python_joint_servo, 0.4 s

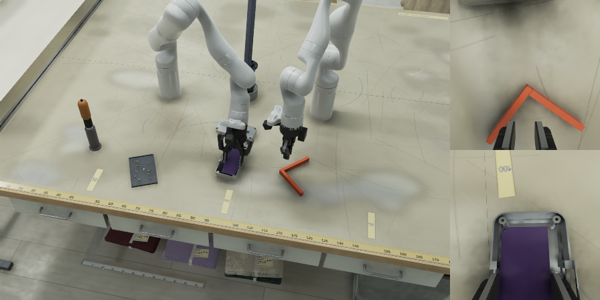R joints 35 48 -34 109 78 48 49, 420 27 44, 43 -2 -90, -13 -99 -4, 51. L joints 1 26 -20 112 12 44 74, 432 225 131, 0 0 -100, -98 20 0, 20. Camera 1592 259 1328, -68 -15 -72, -21 98 -1
right.servo_j([0.612, 0.836, -0.601, 1.900, 1.368, 0.830, 0.853])
right.gripper.move(0.051)
left.servo_j([0.016, 0.452, -0.344, 1.958, 0.210, 0.766, 1.289])
left.gripper.move(0.020)

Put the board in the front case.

right.gripper.move(0.066)
left.servo_j([0.017, 0.451, -0.343, 1.959, 0.210, 0.766, 1.288])
